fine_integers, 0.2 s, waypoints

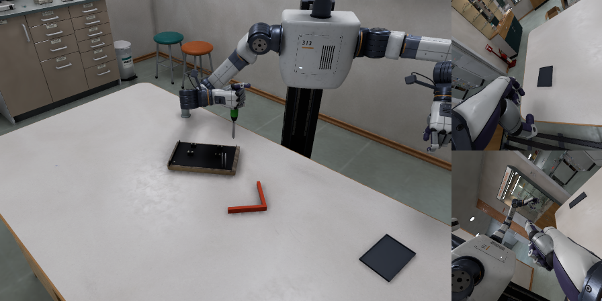R 278 -259 293, -71 69 9, 70 72 0, 0, tips 54 100 78, 22 35 61, 6 28 62, -11 29 67, -28 40 74. L 550 300 256, 0 -1 -100, -99 17 0, 29, tips 16 -17 107, 16 -77 107, 6 -44 74, -10 -40 66, -21 -39 59. Base. Camera 1458 -200 856, -80 -10 -59, -12 99 0
27832,-25948,29320,-5702,-14006,-6205,0,5410,10036,7779,2215,3514,6105,557,2817,6214,-1080,2944,6677,-2788,4037,7400,55044,29989,25607,20180,-24006,37,2875,1603,-1651,10682,1609,-7668,10721,643,-4384,7376,-1002,-4022,6592,-2112,-3931,5943,0,0,0

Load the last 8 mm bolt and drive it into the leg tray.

26627,-26549,27099,-5073,-14378,-6084,0,5409,10036,7785,2166,3611,6050,563,3143,5851,-1088,3076,6286,-2803,4094,7266,55063,29999,25592,20201,-24060,20,2883,1602,-1679,10604,1586,-7668,10712,641,-4390,7424,-1002,-4028,6539,-2099,-3875,6004,5,7,0
